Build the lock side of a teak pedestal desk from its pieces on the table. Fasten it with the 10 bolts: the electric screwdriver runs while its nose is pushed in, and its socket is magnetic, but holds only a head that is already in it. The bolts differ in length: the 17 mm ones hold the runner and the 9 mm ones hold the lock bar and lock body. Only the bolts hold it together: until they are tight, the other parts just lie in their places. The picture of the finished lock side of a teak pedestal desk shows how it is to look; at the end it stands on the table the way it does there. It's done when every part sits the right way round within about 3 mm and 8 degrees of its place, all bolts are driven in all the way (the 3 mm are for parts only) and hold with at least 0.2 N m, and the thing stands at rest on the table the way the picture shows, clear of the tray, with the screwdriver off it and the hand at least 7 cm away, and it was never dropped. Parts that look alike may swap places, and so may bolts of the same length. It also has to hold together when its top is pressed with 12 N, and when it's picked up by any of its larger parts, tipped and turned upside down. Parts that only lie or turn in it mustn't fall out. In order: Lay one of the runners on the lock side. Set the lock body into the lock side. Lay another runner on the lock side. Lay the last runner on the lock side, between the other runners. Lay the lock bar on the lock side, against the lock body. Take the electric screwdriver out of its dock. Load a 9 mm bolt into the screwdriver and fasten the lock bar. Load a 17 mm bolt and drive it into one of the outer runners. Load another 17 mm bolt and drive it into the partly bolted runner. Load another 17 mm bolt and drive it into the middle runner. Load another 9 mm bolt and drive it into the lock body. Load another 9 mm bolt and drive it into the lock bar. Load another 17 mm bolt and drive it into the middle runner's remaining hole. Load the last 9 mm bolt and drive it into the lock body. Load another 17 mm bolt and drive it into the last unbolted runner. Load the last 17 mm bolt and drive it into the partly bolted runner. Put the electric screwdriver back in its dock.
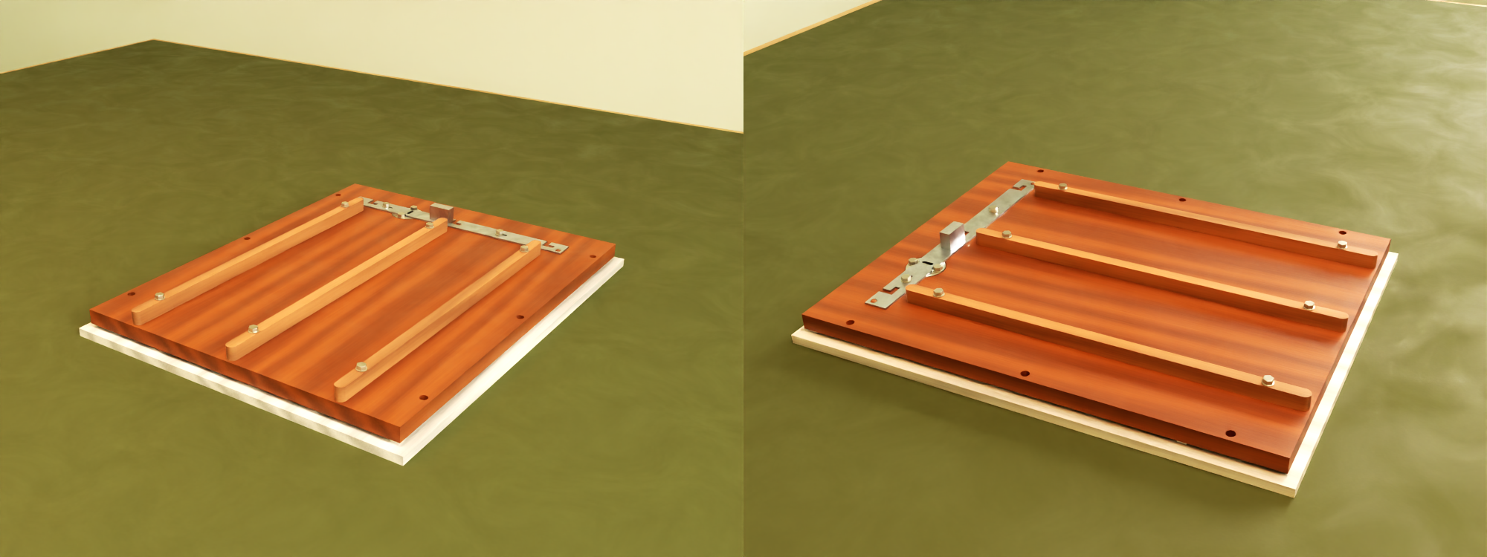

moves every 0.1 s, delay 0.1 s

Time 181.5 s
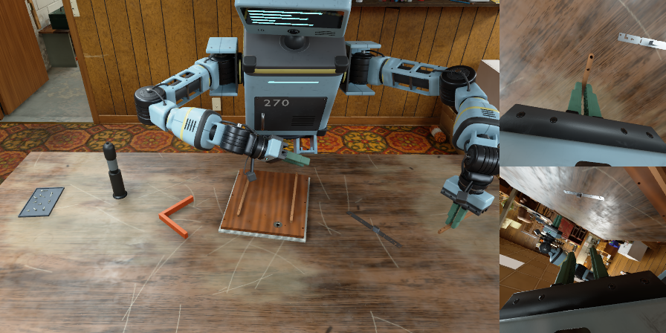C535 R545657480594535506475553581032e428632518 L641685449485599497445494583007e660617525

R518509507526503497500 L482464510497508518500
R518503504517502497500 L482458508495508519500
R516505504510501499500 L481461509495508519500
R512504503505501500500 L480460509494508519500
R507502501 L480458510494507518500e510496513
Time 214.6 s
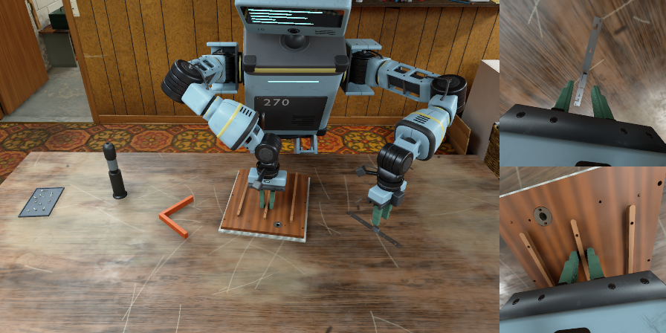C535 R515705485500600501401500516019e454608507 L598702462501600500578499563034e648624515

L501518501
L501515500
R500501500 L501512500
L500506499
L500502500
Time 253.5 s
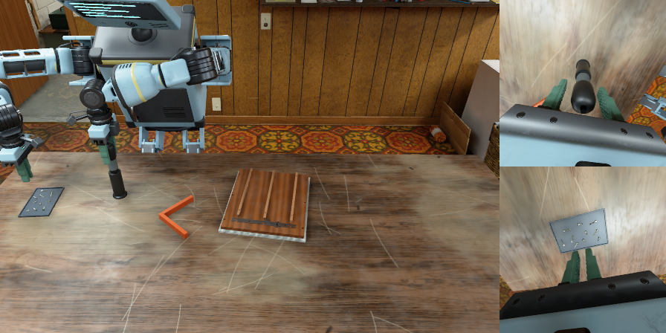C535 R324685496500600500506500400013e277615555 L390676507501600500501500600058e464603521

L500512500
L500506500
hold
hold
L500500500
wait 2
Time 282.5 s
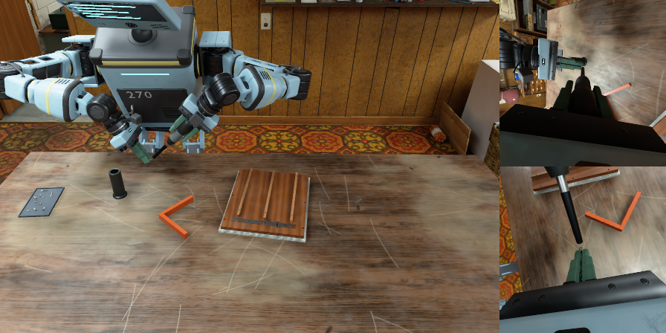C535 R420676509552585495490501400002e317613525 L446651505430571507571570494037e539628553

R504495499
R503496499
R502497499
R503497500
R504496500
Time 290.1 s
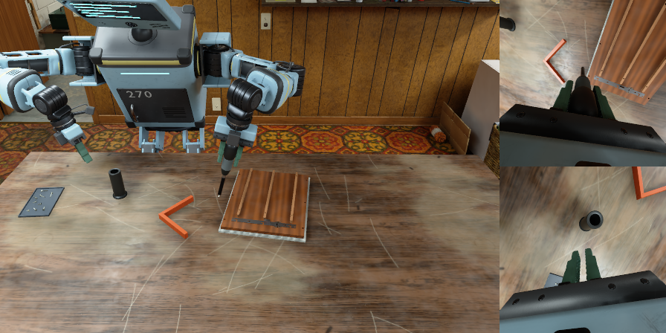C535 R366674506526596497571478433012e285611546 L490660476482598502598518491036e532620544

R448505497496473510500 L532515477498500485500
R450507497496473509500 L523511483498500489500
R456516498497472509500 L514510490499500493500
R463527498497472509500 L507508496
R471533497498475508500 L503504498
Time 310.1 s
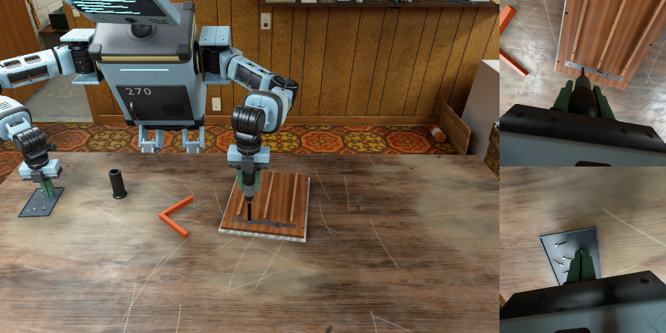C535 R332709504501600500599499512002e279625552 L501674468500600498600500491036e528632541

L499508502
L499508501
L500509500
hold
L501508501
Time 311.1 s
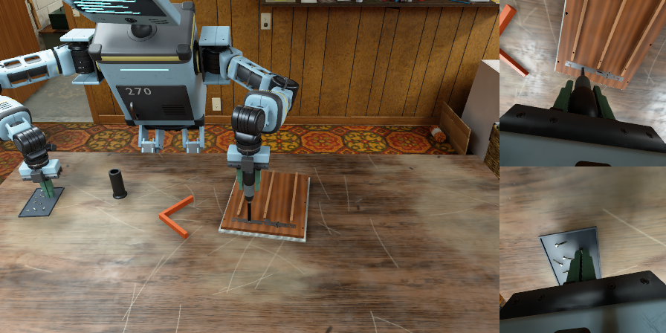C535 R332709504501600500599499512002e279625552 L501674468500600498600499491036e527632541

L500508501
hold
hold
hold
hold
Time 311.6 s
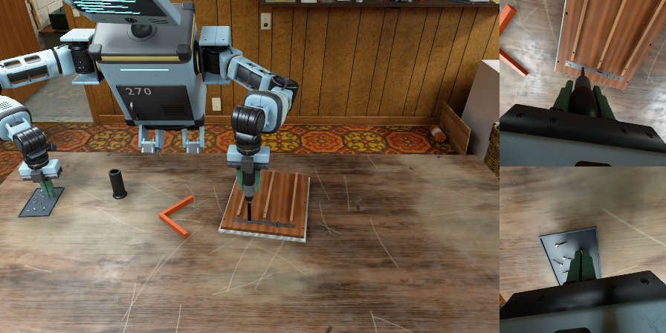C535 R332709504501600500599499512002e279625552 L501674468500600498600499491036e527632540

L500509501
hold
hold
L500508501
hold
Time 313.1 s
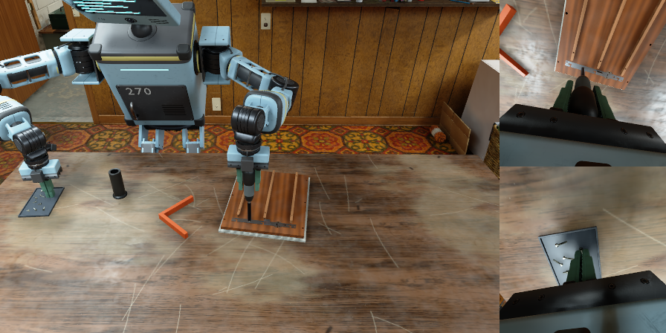C535 R332709504501600500599499512002e279625552 L501674468501600498600499491036e527632540

hold
hold
hold
L500509501
hold
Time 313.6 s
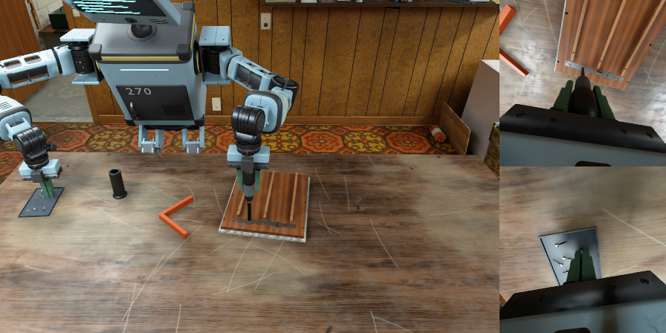C535 R332709504501600500599499512002e279625552 L501674468501600498600499491036e527632540

hold
hold
hold
Le498508500
hold
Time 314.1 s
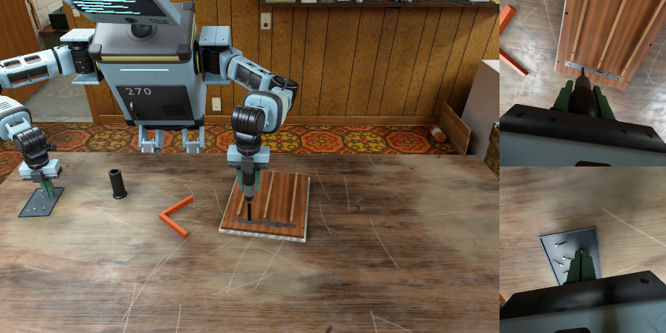C535 R332709504501600500599499512002e279625552 L501674468501600498600499491036e527633540

L500508501
L500507501
L500505501
L500503500
L500502500
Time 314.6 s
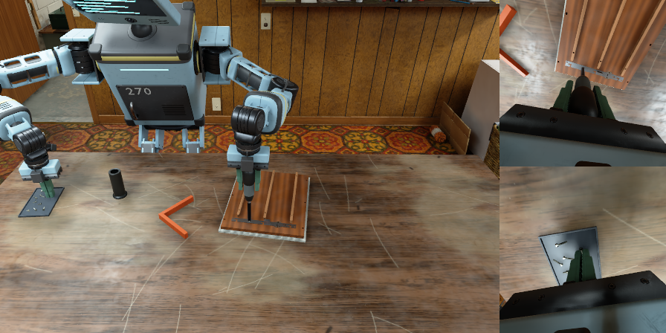C535 R332709504501600500599499512002e279625552 L501673468500600499600499491036e527633540

L500501500
L500500500
L500499500
hold
L500500499
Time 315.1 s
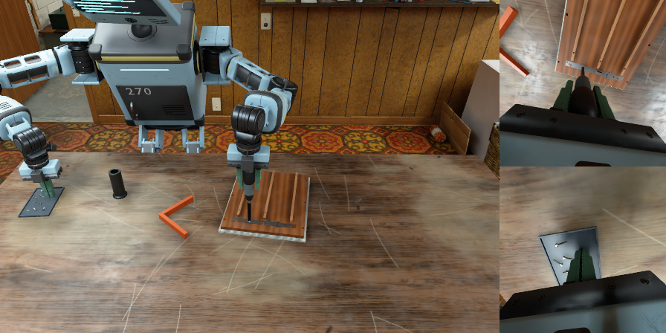C535 R332709504500600500599499512002e279625552 L501673468500600500600500491036e526633540

hold
L501500500
L501500501
L500500502
L498500501
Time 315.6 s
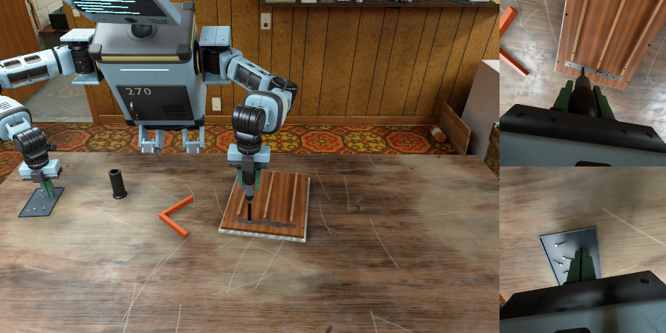C535 R332709504501600500599499512002e279625552 L501673468500600499600500491036e527633540

hold
L498500500
L499500499
L500501499
L501501500
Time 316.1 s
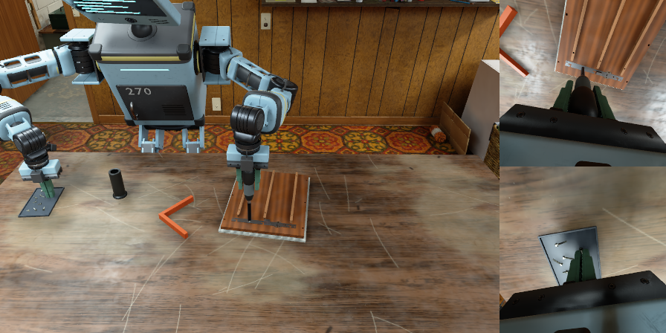C535 R332709504501600500599499512002e279625552 L501673468501600500600499491036e526633539

L501501501
L501501502
L500501502
L498501500
hold
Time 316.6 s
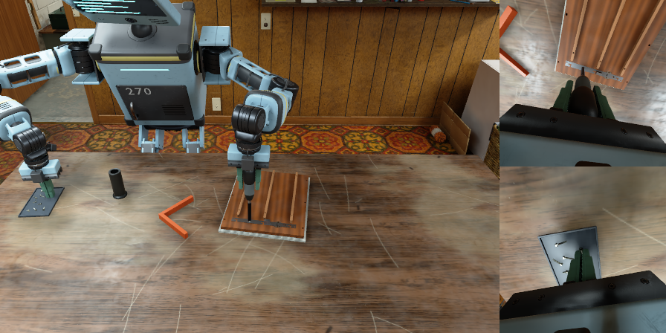C535 R332709504501600500599499512002e279625552 L501673468501600499600499491036e527633540

L500501499
hold
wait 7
L500502500
L500504500
L499505500
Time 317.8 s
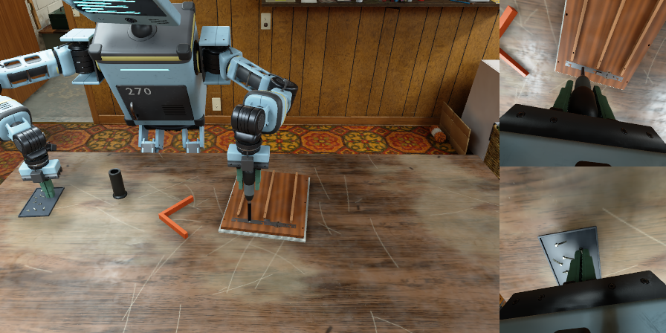C535 R332709504501600500599499512002e279625552 L501673468501600499600499491036e526633540

L499505500
L500505500
L500505500
L500506500
hold
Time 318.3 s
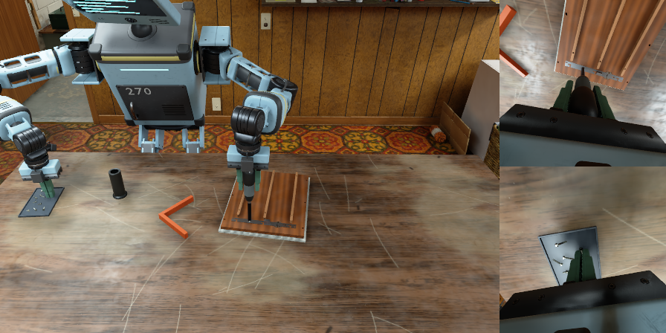C535 R332709504501600500599499512002e279625552 L501674468501600499600499491036e526633540

L500506500
hold
L500506500
L500507500
hold
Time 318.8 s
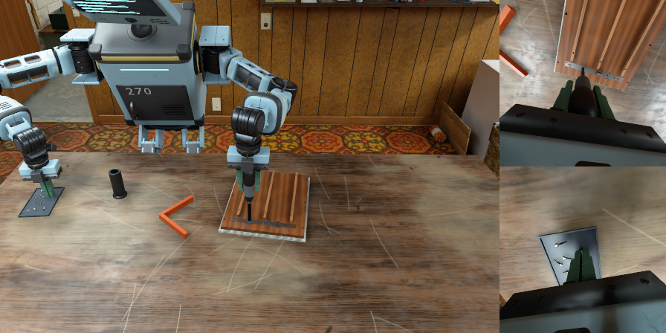C535 R332709504501600500599499512002e279625552 L501674468501600499600499491036e526633540

hold
hold
L500507500
hold
hold
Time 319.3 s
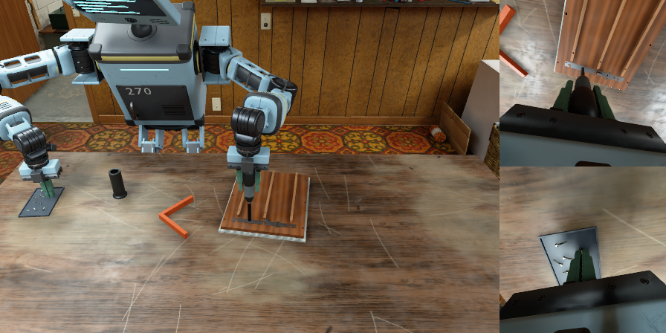C535 R332709504501600500599499512002e279625552 L501675468501600499600499491036e526634540

hold
L500507500
hold
hold
L500507500
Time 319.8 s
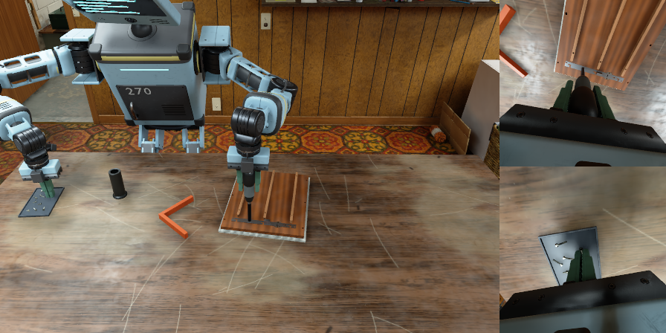C535 R332709504501600500599499512002e279625552 L501675468501600499600499491036e526634540

hold
hold
L500507500
hold
hold
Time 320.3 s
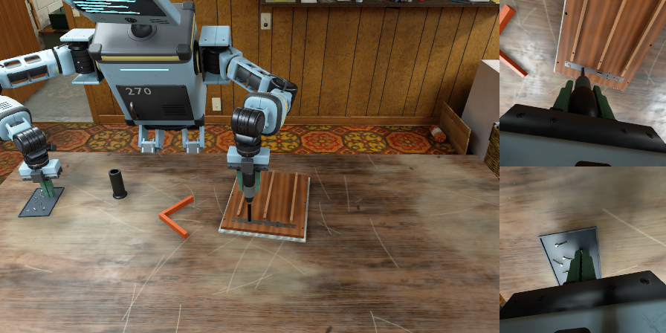C535 R332709504501600500599499512002e279625552 L501675468501600499600499491036e526634540

L500507500
hold
hold
L500507500
hold
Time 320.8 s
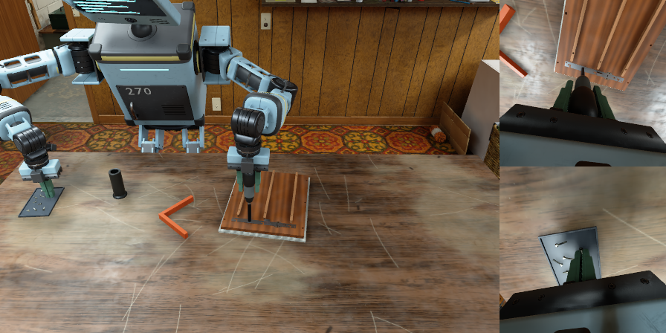C535 R332709504501600500599499512002e279625552 L501675468501600499600499492036e527634540

hold
hold
hold
hold
hold
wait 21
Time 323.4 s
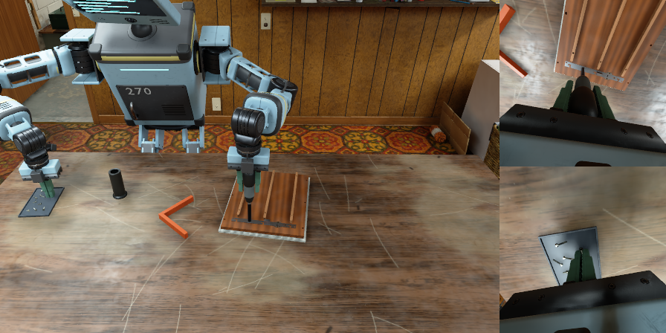C535 R332709504501600500599499512002e279625552 L501675468501600499600499491036e527634540

hold
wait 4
R500500500 L500506500
R501499500 L500504500
R501497499 L500501500
R500495499 L499500500
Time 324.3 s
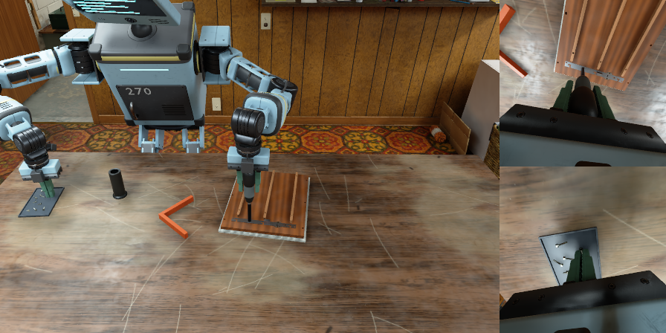C535 R332709504501600500599499512002e279625552 L501675468501600499600499491036e527634540

R500494499 L499500500
R500494499 L499500500
R500494500 L500500500
R500494501 L501500501
R500494500 L500500502
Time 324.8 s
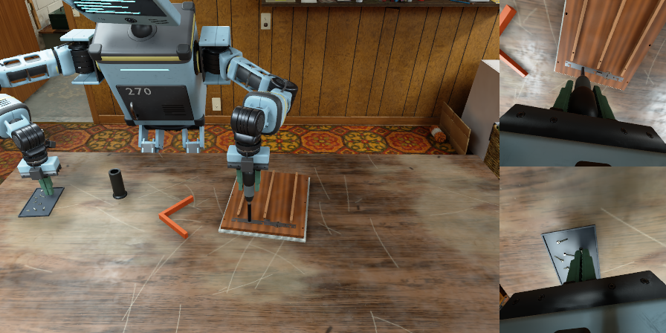C535 R332705504501600500599499512002e278624553 L501674468501600499600499491036e527633540

R499495500 L499499502
R500496500
R500497500 L499498500
R500498500 L499497500
L499497499
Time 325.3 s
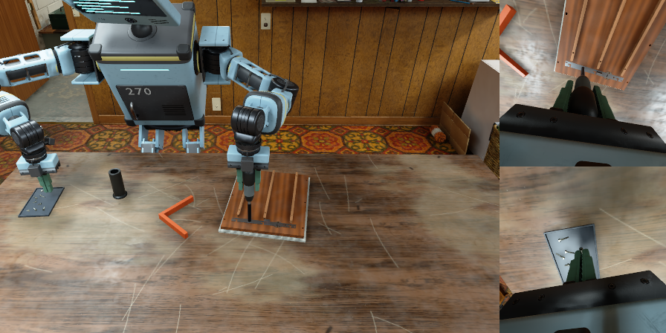C535 R332703504501600500599499512002e278623554 L501674468501600499600499491036e527633540

L500496500
L499495501
R500500501
hold
hold
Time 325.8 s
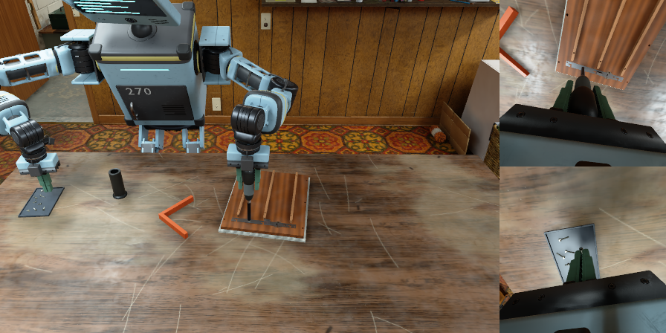C535 R332703504501600500599499512002e278623554 L501673468500600500600500491036e526633540

hold
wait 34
R501497500500502500500 L500497500
R504492500500504499500 L500493501500500501500
R508484500500508497500 L496488504500500502500
R511477500500513495500 L490484508500500505500
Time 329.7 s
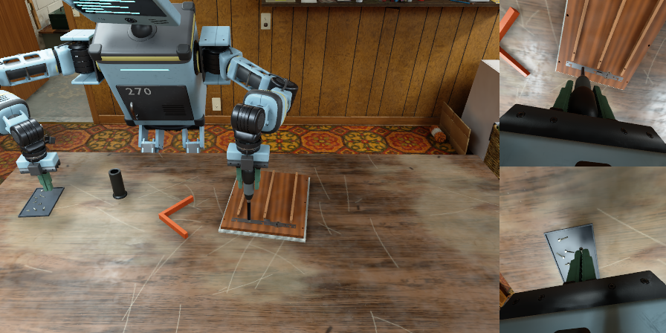C535 R334701504502600500600498507002e278622554 L501671469499600500600501491036e527632540

R516470500500519493500e498489503 L480482514501500509500e508491506
R523463499501524491500 L470481521502500512500
R530465500503526490500 L463482526502500515500
R536473502504527489500 L458484530502500518500
R542483504504527489500e508494490 L456485531503500519500
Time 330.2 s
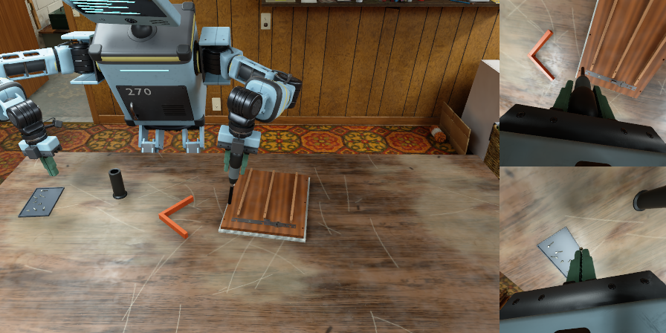C535 R346683504517599499593484466002e278617553 L486662479479598501597522491036e532631545

R548491504505526489500 L455485531503501519500
R551496503506525489500 L455484531502501520500
R551499503507524489500 L456484531502500520500
R551499502507524489500e519501479 L457484530503500519500
R552500502508525489500 L459485528503500517500e502512506
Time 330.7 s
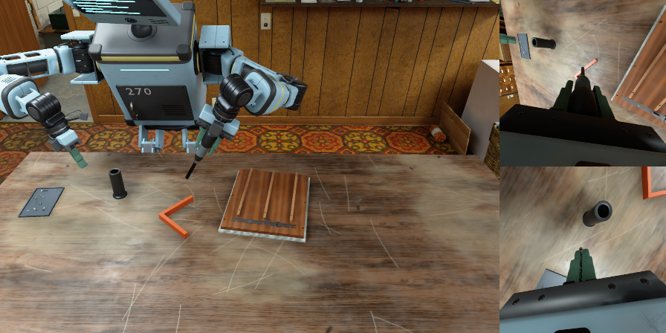C535 R372680506535594498562475426002e287617543 L462654496446584505584554492036e536637550

R553499503510525489500e524504479 L465488523502500514500
R555497503511525488500 L471491516501500512500
R554502505513525488500 L480502511502500508500
R553499503512524488500e528506480 L489501505
R547498503511521490500 L495500502e499503498
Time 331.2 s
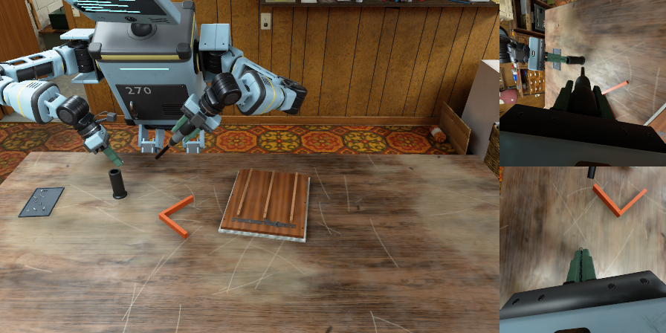C535 R405679508554584495512487402002e302620531 L446651505430571507571570494036e535641551

R538498503510517492500 L498499501500501501500
R527497502507512493500
R518501502506508495500 L500501500500500500500
R510499501503504497500
R504500501
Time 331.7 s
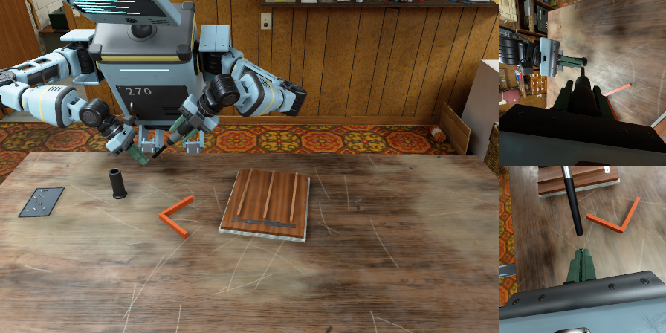C535 R418678509561579494491500400002e310622527 L445651505430571508570571494036e535641551

hold
hold
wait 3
R500500500500501500500
hold
hold
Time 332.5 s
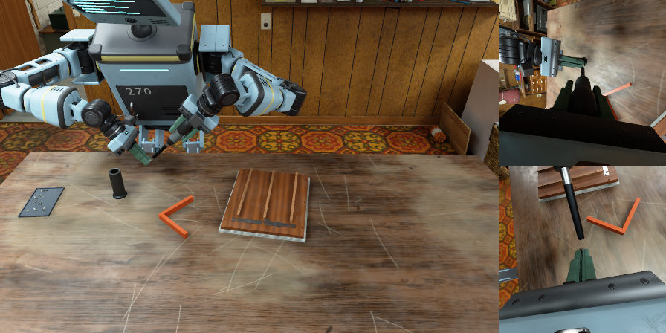C535 R419678510562578494490500401002e310622527 L446651505430571507571571494036e535641551

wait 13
R501498499
R504497498
R506495497
R507493497
R505493498
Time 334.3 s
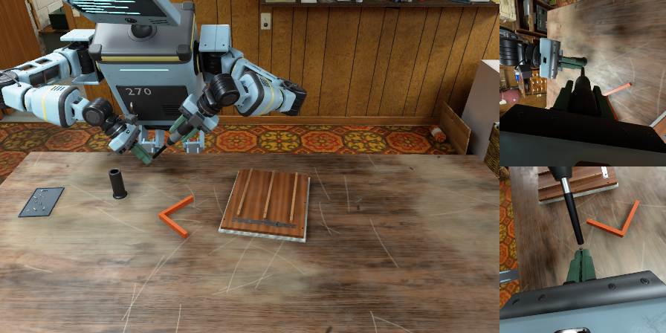C535 R421676509562578494490500401002e312621526 L446651505430571507571571494036e535641551

R503496499
R502497499
R502497499
R503496499
R503496499 L499501501
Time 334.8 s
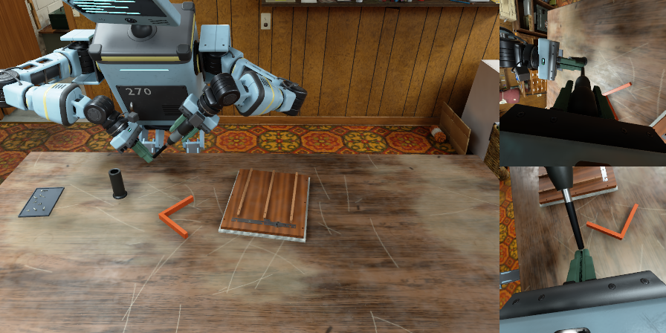C535 R422675508561579494490500401002e314620525 L446650505430571507570571494036e535641551

R504495500
R504495500
R505496500
R504496499
hold
